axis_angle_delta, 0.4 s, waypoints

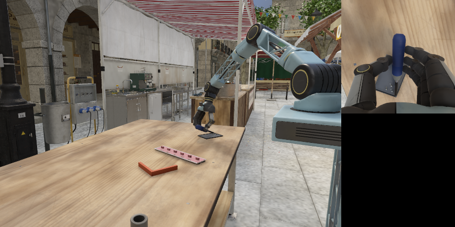R 676 -382 833, 6 39 -92, 98 -18 -1, 25, tips 0 -26 175, 30 23 178, 0 23 177, -30 23 177. Base. Camera 82 1012 1177, 51 -84 -16, -86 -52 0

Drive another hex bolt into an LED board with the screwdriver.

position: -0.2 -0.7 -0.2; rotation: 0.31 -0.50 0.81 0.1; gripper: 1.0; thumb: 0.0 2.4 -0.9; index: 0.0 -1.4 -0.5; middle: 0.0 -1.3 -0.4; ring: 0.0 -1.4 -0.5
base: 0.0 0.0 0.0
